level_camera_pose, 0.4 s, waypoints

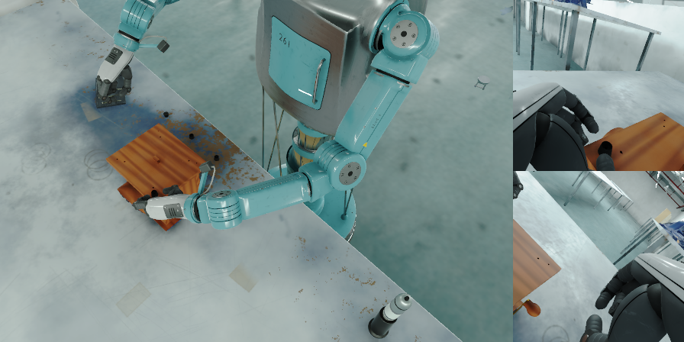R -358 801 820, -11 98 -15, -59 -18 -78, 3, tips 18 34 107, 18 60 108, 6 44 74. L -235 865 570, -40 56 72, 88 4 47, 18, tips 16 -23 106, 18 -68 108, 6 -44 74. Base. Camera 1042, 1 80 59, 100 -1 0
R411700455489598485441482422003t500500500i500500500m500500500 L441716393460556572588504547018t500500500i500500500m500500500 B500500500

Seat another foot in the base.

L442714390460556572588504547016t501498500i500501500
